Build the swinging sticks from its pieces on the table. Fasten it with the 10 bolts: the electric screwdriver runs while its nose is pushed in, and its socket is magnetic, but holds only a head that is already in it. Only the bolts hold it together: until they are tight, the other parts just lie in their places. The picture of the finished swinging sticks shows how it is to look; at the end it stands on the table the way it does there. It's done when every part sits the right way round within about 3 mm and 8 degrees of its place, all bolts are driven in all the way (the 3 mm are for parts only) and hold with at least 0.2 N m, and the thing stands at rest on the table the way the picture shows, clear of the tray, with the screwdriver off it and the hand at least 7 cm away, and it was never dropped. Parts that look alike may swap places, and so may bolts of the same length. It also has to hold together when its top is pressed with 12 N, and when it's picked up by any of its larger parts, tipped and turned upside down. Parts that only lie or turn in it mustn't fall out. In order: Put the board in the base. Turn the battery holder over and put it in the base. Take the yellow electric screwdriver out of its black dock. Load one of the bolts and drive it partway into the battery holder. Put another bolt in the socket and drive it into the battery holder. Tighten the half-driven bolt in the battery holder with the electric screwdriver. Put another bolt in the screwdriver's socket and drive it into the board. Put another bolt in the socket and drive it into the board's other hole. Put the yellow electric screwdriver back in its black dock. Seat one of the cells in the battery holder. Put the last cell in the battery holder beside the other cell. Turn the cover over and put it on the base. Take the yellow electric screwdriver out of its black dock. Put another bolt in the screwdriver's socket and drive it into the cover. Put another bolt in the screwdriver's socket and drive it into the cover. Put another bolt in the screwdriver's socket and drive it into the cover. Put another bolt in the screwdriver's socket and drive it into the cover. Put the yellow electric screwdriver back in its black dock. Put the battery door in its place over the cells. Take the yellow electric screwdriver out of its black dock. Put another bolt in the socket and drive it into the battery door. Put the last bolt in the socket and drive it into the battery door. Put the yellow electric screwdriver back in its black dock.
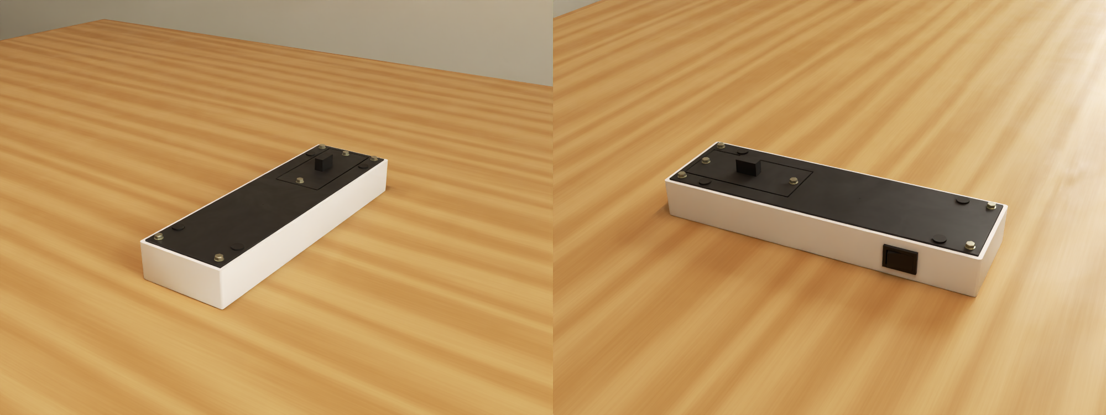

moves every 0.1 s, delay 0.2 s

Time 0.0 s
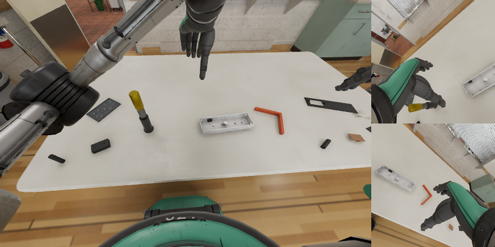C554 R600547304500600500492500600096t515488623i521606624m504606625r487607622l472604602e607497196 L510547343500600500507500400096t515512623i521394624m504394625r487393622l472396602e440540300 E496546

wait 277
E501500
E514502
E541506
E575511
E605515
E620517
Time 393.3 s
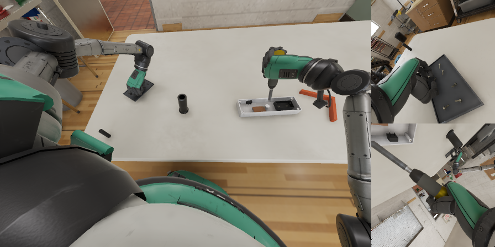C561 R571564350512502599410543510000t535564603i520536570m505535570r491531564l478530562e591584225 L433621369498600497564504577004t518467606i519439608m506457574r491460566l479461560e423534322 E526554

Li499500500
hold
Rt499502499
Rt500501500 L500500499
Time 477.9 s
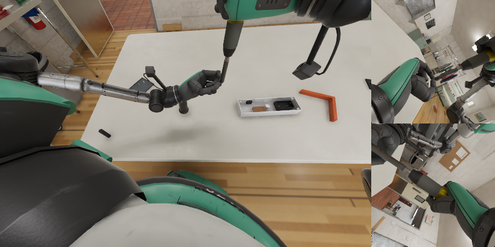C561 R521518333478506597403505478000t536565602i520536570m505535569r491532564l478531560e597566247 L526562318583474451449500414000t517460606i519447608m506457572r490459564l479461558e403537308 E526554

R499497499
R499494499
R500491499
R500488500i502507486
R500488500
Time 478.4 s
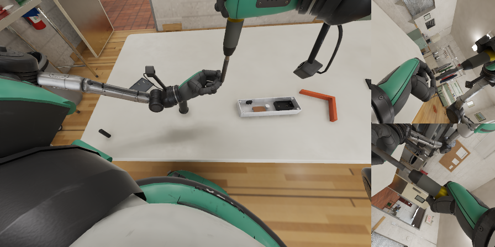C561 R521517333478506597403505478000t536565602i520536570m505535569r491532564l478531560e597565247 L526562318583474450449500414000t517460607i519448608m506457572r490459564l479461558e403537308 E526554

R500491500 Lr500501501
hold
Rt497506496
hold
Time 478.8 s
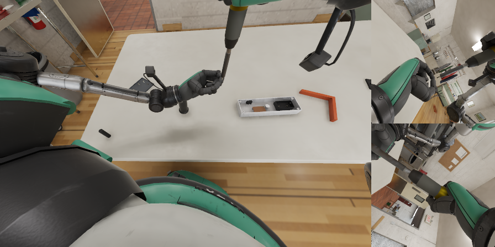C561 R521513333478506597403505478000t536565602i520536570m505535569r491532564l478531560e597563249 L526562318583474450449500414000t517460607i519448608m506457572r491460564l479461558e403537308 E526554

hold
Rl501509491
hold
hold
Rl500509491
Ri501507486
R500499499499500500500t498507497
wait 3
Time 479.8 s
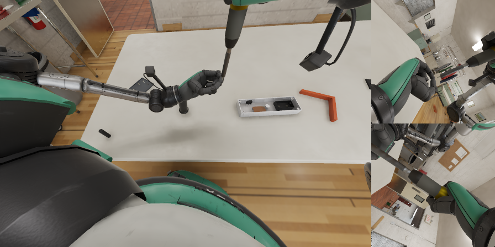C561 R521513333478506597403505478000t536565602i520536570m505535569r491532564l478532560e597563249 L526562318583474450449500414000t517460607i519448608m506457572r491460564l479461558e403537308 E526554

Rt498507495
hold
hold
hold
Ri502507486
hold
Rl499509491
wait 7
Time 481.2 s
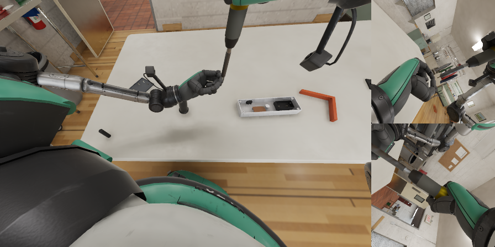C561 R521513333478506597403505478000t536565602i520536570m505535569r491532564l478532560e597563249 L526562318583474450449500414000t517460607i519448608m506457572r491460564l479461558e403537308 E526554

Rl500509491
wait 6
Ri503507486
hold
hold
Rt498507495
hold
hold
hold
Ri502507486
hold
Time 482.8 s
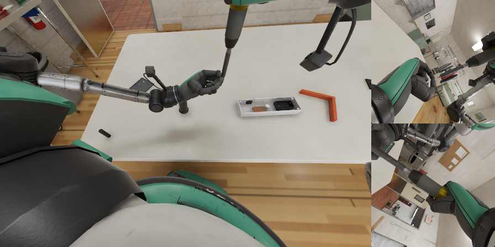C561 R521513333478506597403505478000t536566601i520536570m505535569r491532564l478532560e597563249 L526562318583474450449500414000t517460607i519448608m506457572r491460564l479461558e403537308 E526554

hold
Rt498506496
hold
hold
Rt498506497
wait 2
Rl501509491
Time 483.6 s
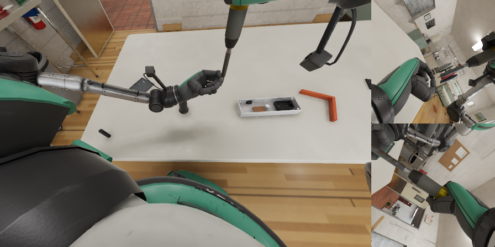C561 R521513333478506597403505478000t536565602i520536570m505535569r491532564l478532560e597563249 L526562318583474450449500414000t517460607i519448608m506457572r491460564l479461558e403537308 E526554

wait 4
Ri501507486
Rl500509491 Lt500498499i500502499
R501498500 L497500501t501493496i501507496r499499499l500500499
R503497500499499500500 L494500503t502488493i503511493m500500498r500500498
R510496502499497500500 L487500507t502491495i502507495m500500499
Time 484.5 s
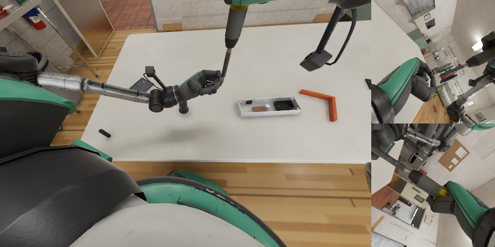C561 R521513333478506597403505478000t536565602i520536570m505535569r491532564l478532560e597563249 L526562318583474450449500414000t517460606i519448608m506457572r490460564l479461558e403537308 E526554

R519497503499495500500 L481499510t501496498i501502498m500500501r500500501l500500501
R530502505499493500500 L476499514t500506500i499492500m500500504r500500502l500500502
R537508506498492500500 L474500515t499504501i497493501
R539518506498492500500r500509489l499508491 L474500515t500507501i499493501r500500502
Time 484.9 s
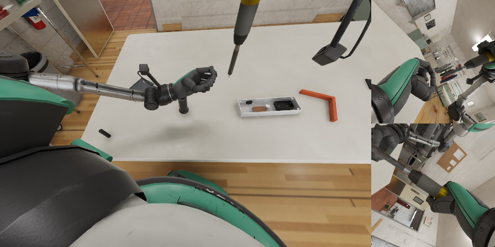C561 R526512334474506596404504473000t536565602i519536570m505535569r491532564l478532560e599562248 L520562321583474451449500414000t518458606i521449607m506457571r490460564l479461558e400535306 E526554

R536528506499492501500 L475500514t500509501i498491501l500500501
R533536506499492501500i502507486m500508489 L478500513t500510500i499491500
R531541506499493500500 L481500510t500503500i499499500
R530543505499493500500 L486500508t500503500i499497500
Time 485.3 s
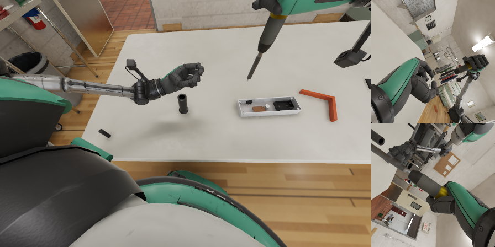C561 R540521336463506593407503462000t536565602i519536570m505535569r491532564l478531560e601566242 L510562327583475451449500414005t518468607i518438608m506457574r490460566l478461559e395533301 E526554

R529544504498493500500t498507496 L490499505t499504500i499496500
R529544504498493500500l500509491
R529544505498493500500
R527543505498494500500 L500500500t500501500
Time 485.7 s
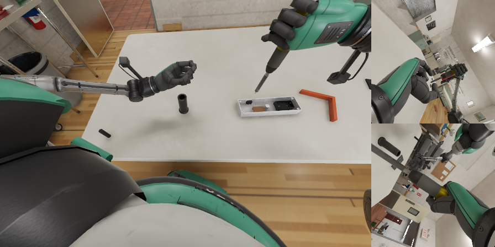C561 R552538337454507588412502453000t536565602i520536570m505535569r491532564l477531560e599572236 L505562330583474450449500414013t517473607i517433608m506457574r490460566l478461560e393532298 E526554

R526540505499494500500
R521537504499495499500r499509490
R515535503499496499500t498507495
R507530501l501509491e499501499
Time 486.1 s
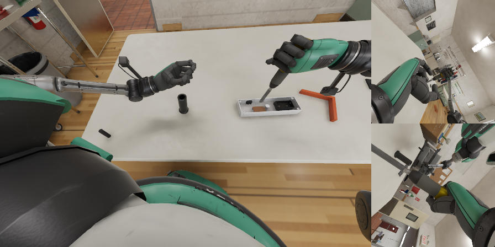C561 R562553339447507584416501446000t536565602i520536570m505535569r491532564l478532560e597575236 L505562330583474450449500414016t517475607i517431608m506457574r490460566l478461560e393532298 E526554

R503525500
R501517500
R500511500
R499505500
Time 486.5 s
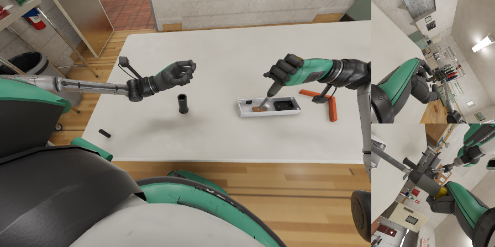C561 R566567339444507582418501443000t536565602i520536570m505535569r491532564l478532560e596575236 L505562330583474450449500414016t517475607i517431608m506457574r490460566l478461560e393532298 E526554

hold
Ri503507486
hold
hold
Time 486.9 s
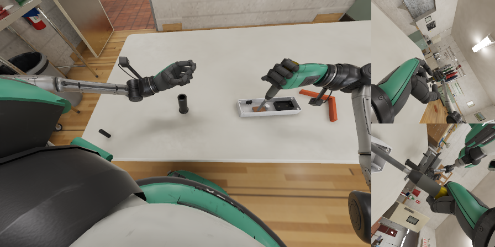C561 R566569340444507582417501444000t536565602i520536570m505535569r491532564l478532560e595576236 L505562330583474450449500414016t517475607i517431608m506457574r490460566l478461560e393532298 E526554

Rl500509492
hold
hold
hold
Ri502507486
hold
hold
hold
hold
Rl499508491
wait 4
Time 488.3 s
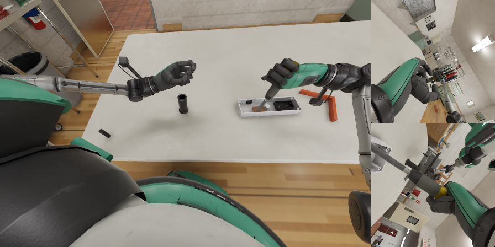C561 R566569340444507582417501444000t536565602i520536570m505535569r491532564l478532560e595576236 L505562330583474450449500414016t517475607i517431608m506457574r490460566l478461560e393532298 E526554

Rm500508488l500509492
hold
hold
Rt498507496
Ri501507485
hold
hold
Rl501509491
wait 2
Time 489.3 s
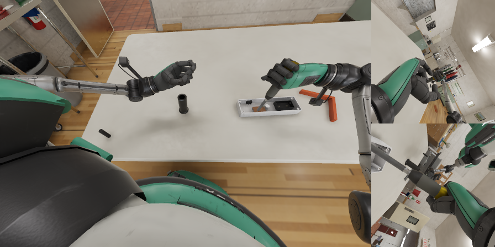C561 R566569340444507582417501444000t536565602i519536570m505535569r491532564l478532560e595576236 L505562330583474450449500414016t517475607i517431608m506457574r490460566l478461560e393532298 E526554

hold
Ri502507486
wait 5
Rl500509492
hold
Rm501508488
hold
hold
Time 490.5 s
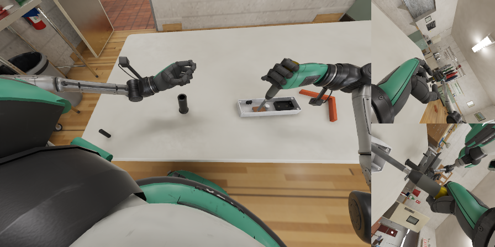C561 R566569340444507582417501444000t536565602i520536570m506535569r491532564l478532560e595576236 L505562330583474450449500414016t517475607i517431608m506457574r490460566l478461560e393532298 E526554

hold
Rl499508491
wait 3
Ri503507486
Rl500509492
Rm500508489
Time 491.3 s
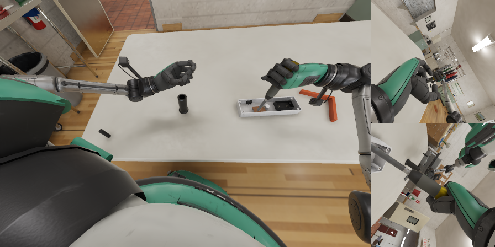C561 R566569340444507582417501444000t536565602i520536570m506535569r491532564l477531560e595576236 L505562330583474450449500414016t517475607i517431608m506457574r490460566l478461560e393532298 E526554

hold
hold
hold
hold
Ri502507486l501509491
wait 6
Rr499509489
hold
Rl500509492
hold
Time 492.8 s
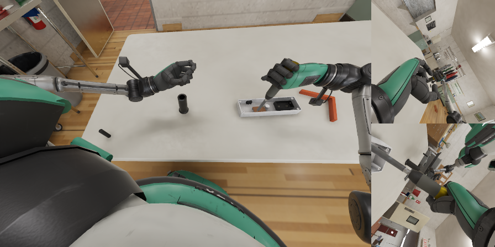C561 R566569340444507582417501444000t536565602i520536570m506535569r491532563l478532560e595576236 L505562330583474450449500414016t517475607i517431608m506457574r490460566l478461560e393532298 E526554

hold
hold
hold
Rm500508489
hold
Rl499508492
hold
Ri501507486r500509490
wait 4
Rl501509492
hold
Rt498506496
Ri502507486
hold
hold
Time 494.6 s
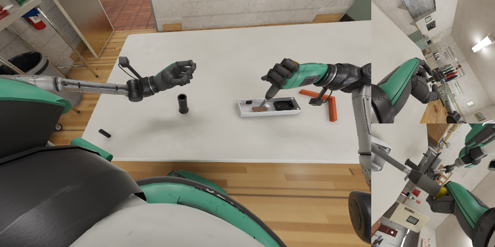C561 R566569340444507582417501444000t536565602i520536570m505535569r491532564l478532560e595576236 L505562330583474450449500414016t517475607i517431608m506457574r490460566l478461560e393532298 E526554

hold
R499501500
R499502500
R499503500
R500503499
R500503499
R500502500
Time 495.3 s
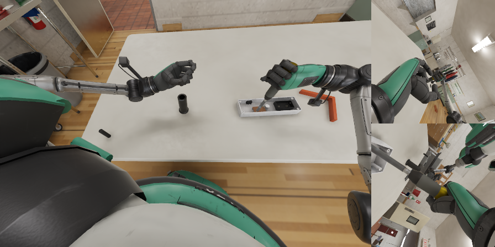C561 R566570340444507582417501444000t536565602i520536570m505535569r491532564l478532560e595576236 L505562330583474450449500414016t517475607i517431608m506457574r490460566l478461560e393532298 E526554

R499501500r499509489l500508491
R499501500
hold
R500500500i503507486
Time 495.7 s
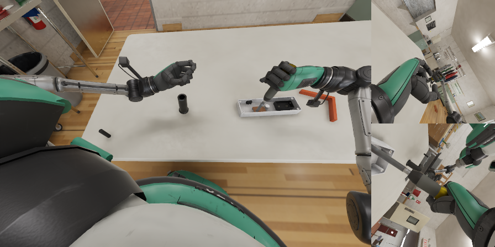C561 R566572340444507582417501444000t536565602i520536570m505535569r491532563l478532560e595577236 L505562330583474450449500414016t517475607i517431608m506457574r490460566l478461560e393532298 E526554

R499500499r499509490
R500500499
hold
R501500499
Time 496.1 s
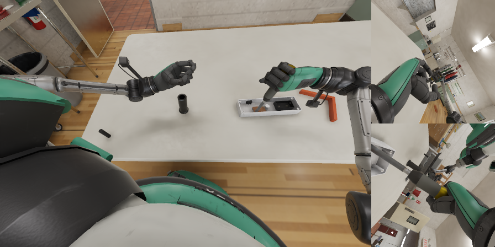C561 R565572340444507582417501444000t536565602i520536570m505535569r491532563l478532559e594577236 L505562330583474450449500414016t517475607i517431608m506457574r490460566l478461560e393532298 E526554

R500501500
R500501500l500509492
R499501500
hold
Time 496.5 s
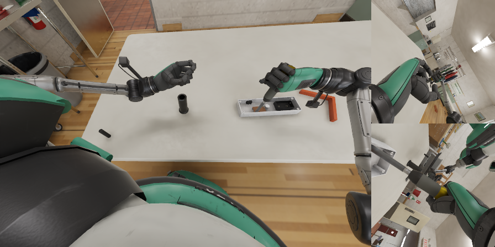C561 R566573340444507582417501444000t536565602i520536570m505535569r491532563l478532559e594577235 L505562330583474450449500414016t517475607i517431608m506457574r490460566l478461560e393532298 E526554

R500501499i502507486
R500501500
R500501500
R500501500
